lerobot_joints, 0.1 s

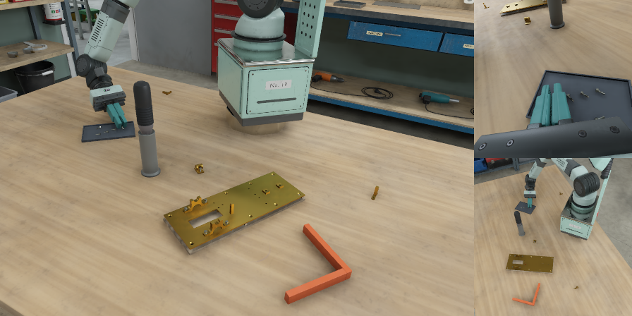R joints 37 81 24 80 17 67 33, 420 -45 23, -31 80 -52, 93 36 0, 6. Camera 400 960 506, -28 -80 -53, -95 31 4
{"j1.pos": 37.1, "j2.pos": 80.7, "j3.pos": 23.6, "j4.pos": 79.8, "j5.pos": 16.6, "j6.pos": 66.8, "j7.pos": 33.4, "grip.pos": 6}

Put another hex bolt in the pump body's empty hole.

{"j1.pos": 37.0, "j2.pos": 79.1, "j3.pos": 23.7, "j4.pos": 81.4, "j5.pos": 16.6, "j6.pos": 66.4, "j7.pos": 33.6, "grip.pos": 0}
